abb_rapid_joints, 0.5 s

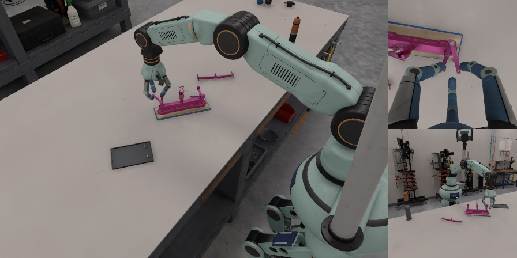R joints -2 59 46 0 66 -31, 662 21 87, 0 0 -100, 84 54 0, 33, tips 0 -25 146, 22 13 146, -20 12 146. Torso joints 253. Base. Camera -14 649 836, 42 -54 -73, -79 -61 -1
MoveAbsJ [-1.8,58.9,45.8,-0.5,66.1,-30.5], vmax, fine, tool0;
g_MoveTo 32.7;
Set_thumb [0.0,-24.5,146.0];
Set_index [21.5,12.5,146.4];
Set_middle [-20.4,11.9,146.4];
Set_torso [253.0];
Set_base [0.0,0.0,0.0];

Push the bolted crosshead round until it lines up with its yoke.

MoveAbsJ [-1.8,58.9,45.9,-0.5,66.1,-30.5], vmax, fine, tool0;
g_MoveTo 31.0;
Set_thumb [0.0,-23.5,146.7];
Set_index [19.7,11.5,146.7];
Set_middle [-21.1,12.3,146.3];
